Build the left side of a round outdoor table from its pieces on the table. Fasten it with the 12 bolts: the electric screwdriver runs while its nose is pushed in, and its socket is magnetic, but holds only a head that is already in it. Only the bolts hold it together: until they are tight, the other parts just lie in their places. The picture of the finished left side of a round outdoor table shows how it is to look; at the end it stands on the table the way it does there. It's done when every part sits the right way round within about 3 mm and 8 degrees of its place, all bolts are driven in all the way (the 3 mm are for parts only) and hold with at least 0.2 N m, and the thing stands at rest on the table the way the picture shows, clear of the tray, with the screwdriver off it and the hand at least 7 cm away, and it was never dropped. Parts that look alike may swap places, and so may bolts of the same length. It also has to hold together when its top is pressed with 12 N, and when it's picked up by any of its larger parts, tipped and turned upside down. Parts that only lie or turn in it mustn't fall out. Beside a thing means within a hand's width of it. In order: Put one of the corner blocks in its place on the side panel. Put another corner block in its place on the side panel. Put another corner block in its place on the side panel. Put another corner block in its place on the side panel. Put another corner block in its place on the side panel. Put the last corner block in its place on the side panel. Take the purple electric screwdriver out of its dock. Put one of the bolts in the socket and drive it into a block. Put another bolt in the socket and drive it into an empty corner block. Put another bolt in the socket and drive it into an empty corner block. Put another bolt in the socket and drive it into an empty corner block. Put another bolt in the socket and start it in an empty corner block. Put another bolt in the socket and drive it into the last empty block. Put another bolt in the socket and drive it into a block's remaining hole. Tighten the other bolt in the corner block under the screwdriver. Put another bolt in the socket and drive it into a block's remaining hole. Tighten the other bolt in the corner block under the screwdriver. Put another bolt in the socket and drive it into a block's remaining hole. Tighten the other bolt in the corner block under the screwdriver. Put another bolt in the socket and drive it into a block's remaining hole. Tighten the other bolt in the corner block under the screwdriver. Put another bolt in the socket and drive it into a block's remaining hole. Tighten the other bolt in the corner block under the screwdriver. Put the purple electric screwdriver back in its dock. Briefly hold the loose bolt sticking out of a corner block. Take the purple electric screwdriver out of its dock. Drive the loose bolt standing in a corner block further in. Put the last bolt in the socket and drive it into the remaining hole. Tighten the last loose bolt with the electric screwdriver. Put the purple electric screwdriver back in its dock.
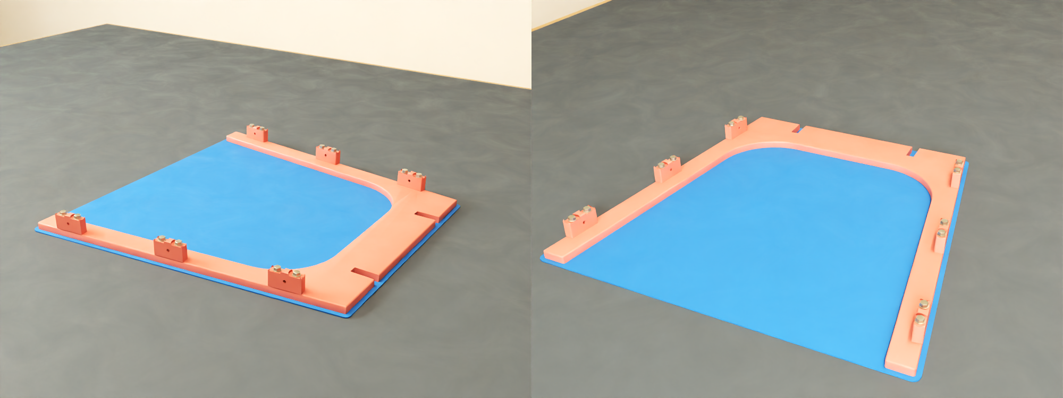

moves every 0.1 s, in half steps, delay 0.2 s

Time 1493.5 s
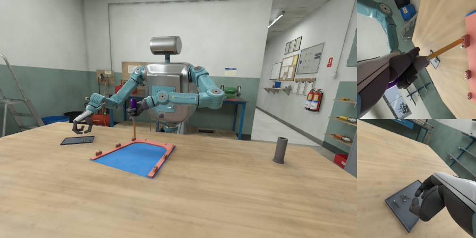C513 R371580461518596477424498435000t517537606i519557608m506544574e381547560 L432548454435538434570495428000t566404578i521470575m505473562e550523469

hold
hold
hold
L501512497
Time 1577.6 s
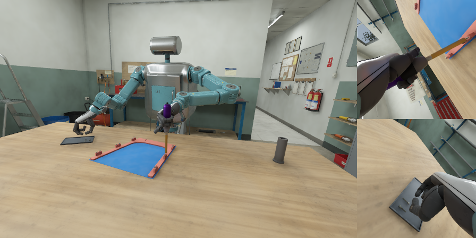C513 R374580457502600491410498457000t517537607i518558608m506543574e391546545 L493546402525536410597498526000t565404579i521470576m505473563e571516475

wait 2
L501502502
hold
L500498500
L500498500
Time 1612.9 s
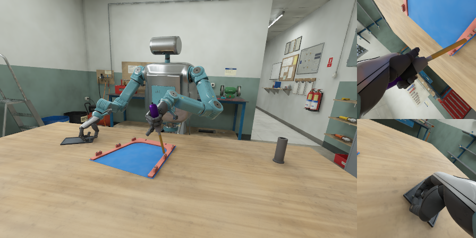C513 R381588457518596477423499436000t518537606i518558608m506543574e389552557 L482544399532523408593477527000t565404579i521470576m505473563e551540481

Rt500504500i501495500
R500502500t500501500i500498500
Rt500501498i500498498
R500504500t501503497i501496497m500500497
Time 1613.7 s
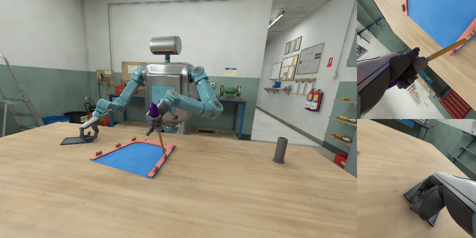C513 R381588457518596476423498436000t518540606i519553608m506544571e389552558 L482544399532523408593477527000t565404579i521470576m505473563e551540481

Rm500500497
Rm500500497
Rm500500497
Rt501506497m500500497e528514499
Rm500500497
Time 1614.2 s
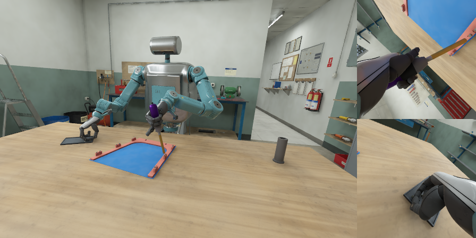C513 R381588457518596476423498436000t518540606i519552608m507544567e389552558 L482544399532523408593477527000t565404579i521470576m505473563e551540481

Rm500501498
R500500500m500501498
R499498503
R493496505
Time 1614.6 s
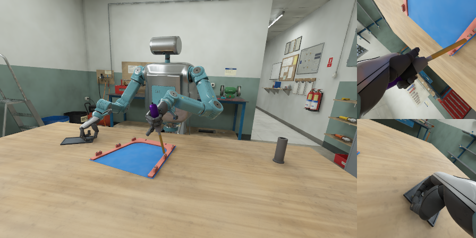C513 R381588457518596477423499436000t518540606i519553608m507544564e393554557 L482544399532523408593477527000t565404579i521470576m505473563e551540481

R489496509
R484496514500504500500
R481496517500510500500
R479498518500518500500
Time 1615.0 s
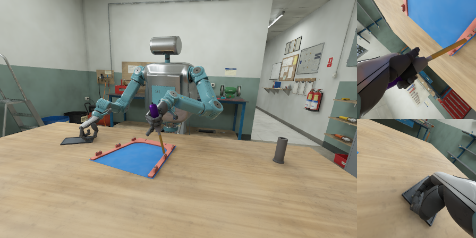C513 R379587459517596477423498436000t518540606i519553608m507545563e392554559 L482544399532523408594477527000t565404579i521470576m505473563e551540481

R478500519500522500500
R479500518500522500500
R481500517500522500500
R488502512500516500500
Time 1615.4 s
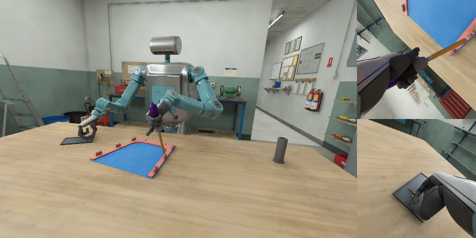C513 R375587463514596474415499447000t518540606i519553608m507545563e393555561 L482544399532523408594477527000t565404579i521470576m505473563e551540481

R493504505501508502500
hold
hold
hold
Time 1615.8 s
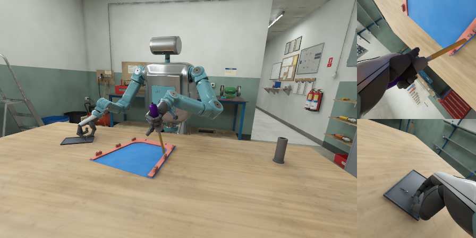C513 R372587465511596473410498456000t518540606i519553608m507545563e394556561 L482544399532523408593477527000t565404579i521470576m505473563e551540481

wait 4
R501504502
R501506502
R501508502499500498500
R500508500
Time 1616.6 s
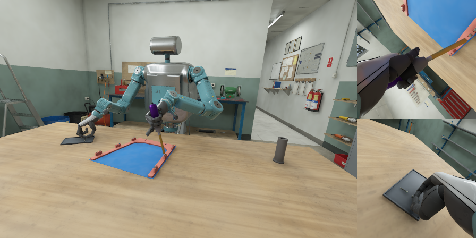C513 R372588465511596473410498456000t518540606i519553608m507545563e394556561 L482544399532523408593477527000t565404579i521470576m505473563e551540481

R500500500500500500500
hold
hold
hold
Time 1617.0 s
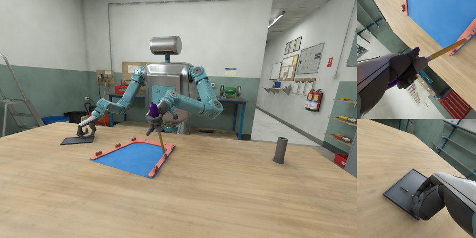C513 R372588465512596473410498456000t518540606i519552608m507545563e394556561 L482544399532523408593477527000t565404579i521470576m505473563e551540481

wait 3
Rt501505497i501496498
Rt500502499i500498499
Rt500499500i500501500
hold
Rt500498500i500502500
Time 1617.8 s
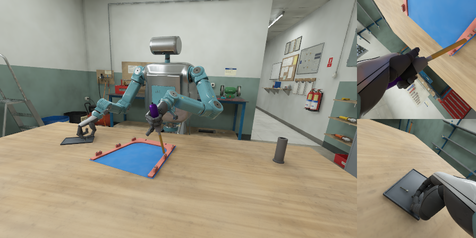C513 R372588465512596473410498456000t518540606i519553608m507545563e394556561 L482544399532523408593477527000t565404579i521470576m505473563e551540481

Rt500497500i500503500
Ri499504500m500499502
hold
hold
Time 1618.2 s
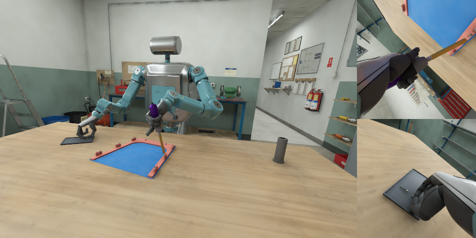C513 R372588465512596473410498456000t518538606i519555608m507545563e394556561 L482544399532523408593477527000t565404579i521470576m505473563e551540481

Rm500500501
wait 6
R501502502
R501504502
R501506502
hold
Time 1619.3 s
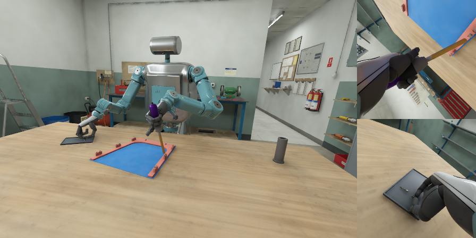C513 R372588465511596473410498456000t518537606i518558608m507544565e394556561 L482544399532523408593477527000t565404579i521470576m505473563e551540481

R500500500
Ri500499500
Rt500500501
hold
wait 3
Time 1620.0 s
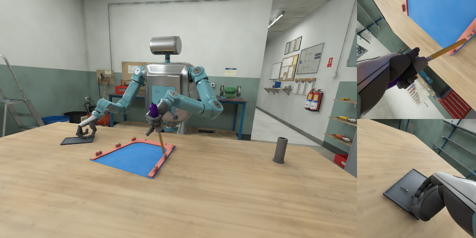C513 R372588465512596473410498456000t518537606i518557608m507544565e394556561 L482544399532523408594477527000t565404579i521470576m505473563e551540481

Rt499503500i500496500m500500509
R498502501t500504500i501495500
Ri501495500
Rt500503500
R500504500t500500499i500499499
Rt500502498i500497498m500500499
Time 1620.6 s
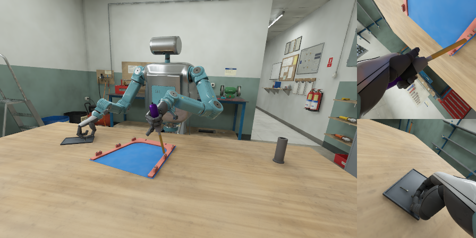C513 R372588465512596473410498456000t518540606i519553608m507544574e394556561 L482544399532523408594477527000t565404579i521470576m505473563e551540481

Rm500500497
Rt500503499
Rm500500497
Rm500500497
Rm500500497
hold
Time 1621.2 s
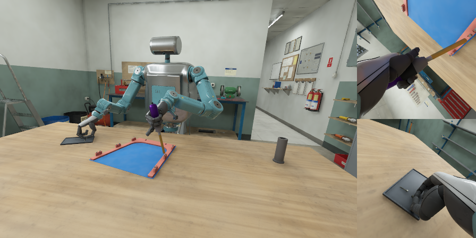C513 R372588465511596473410498456000t518540606i519552608m507544570e394556561 L482544399532523408593477527000t565404579i521470576m505473563e551540481

hold
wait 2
Re541514493
hold
hold
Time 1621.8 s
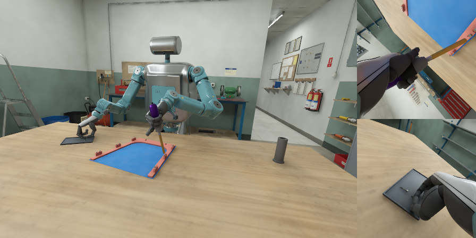C513 R372588465511596473411498455000t518540606i519552608m507544568e397557561 L482544399532523408593477527000t565404579i521470576m505473563e551540481

R500500500e489496500
R501498502
R501494502e483494501
R500488500i501497498m500500499
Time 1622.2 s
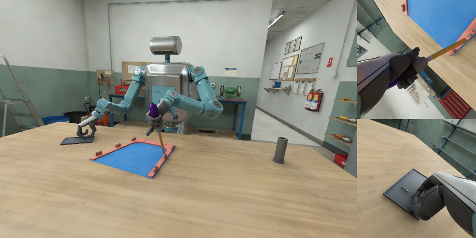C513 R372588465512596473410498455000t518540606i519553608m507544568e398557561 L482544399532523408593477527000t565404579i521470576m505473563e551540481

R499484498t501504498i501496498m500500498
R500488500i501495497
R500490500t501505497m500500497
hold
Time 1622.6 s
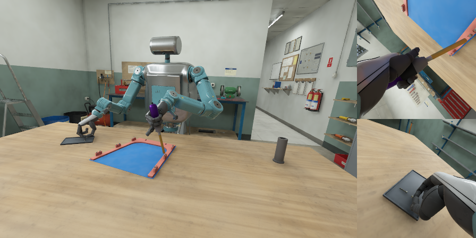C513 R372586465511596473410498456000t518540606i519552608m507544567e396557561 L482544399532523408593477527000t565404579i521470576m505473563e551540481

Ri501495497m500501498
Rm500501498
hold
hold
hold
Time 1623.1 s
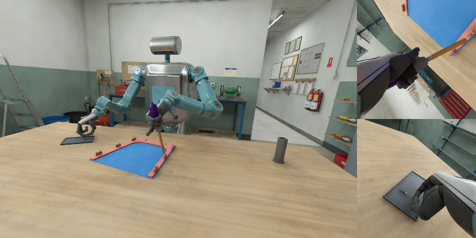C513 R372585465512596473410498456000t518540606i519552608m507545563e396556560 L482544399532523408593477527000t565404579i521470576m505473563e551540481

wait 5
R498496501 L500490500
R498488501 L499480503
R501478502497500499500 L493460505501502502500
R506470504494500496500 L489442509503504501500
R511460506488498492500 L481424517503506501500
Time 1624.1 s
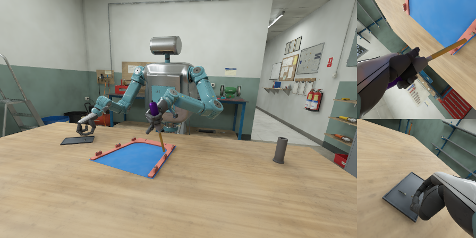C513 R372582465512595472410498456000t518540606i519552608m507545563e395556560 L482540400531523408594477526000t565404579i521470576m505473563e551539480

R517452508484498488500 L470414526503510503500
R520452511478498486500 L455420537503514503500
R525454511473496484500 L444436547504518505500
R527464512470496481500e507516541 L437456554504522505500
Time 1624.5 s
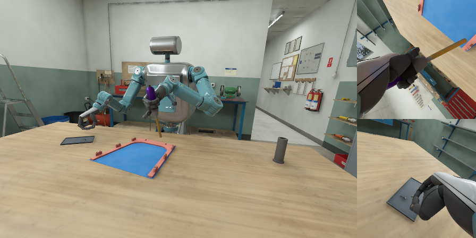C513 R376573466519590461411500455000t518540606i519552608m507545563e396558564 L475523405524525406596478519000t565404579i521470576m505473563e547533474

R529474511470496481500 L434468558506524504500
R529484511470496481500 L428482560507526506500
R529492511470496481500 L425492562505526507500
R529496511470496481500 L421498563505526507500
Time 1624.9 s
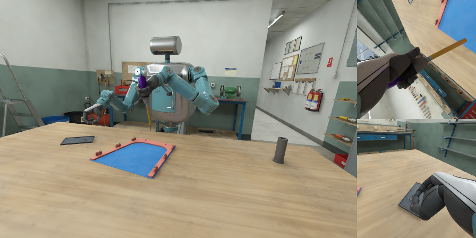C513 R382566468533576443412501452000t518540606i519552608m507545563e399561573 L460516417507529405598481501000t565404579i521470576m505473563e540531472

R532498512470498481500 L419500564507528506500
R530498513470498481500 L419498564507528506500
R529496511468496481500 L422496565507526506500
R528492509468496481500 L422492565505526507500
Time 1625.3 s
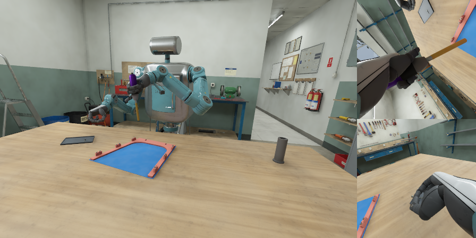C513 R389565469543556429414503449000t518540606i519552608m507545563e405564583 L442516431486532406597486481000t565404579i521470576m505473563e531533472

R529488511470496481500 L424488564505528507500
R529484511470496481500 L425478564507528506500
R528484509470496481500 L425470562507528506500
R530484509470496481500 L424468560507526506500e453466492
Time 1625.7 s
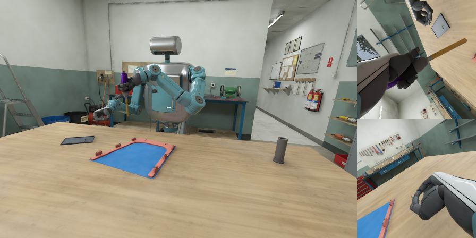C513 R396561471552532420416502446000t518540606i519552608m507545563e410565591 L425514445467535412592491462000t565404579i521470576m505473563e521532473

R530482509470496481500 L425470557507526506500e456460489
R530480509470496481500 L428476556507524506500
R530482509470496481500 L433482552504524505500
R527484508472498482500 L447490543503520503500
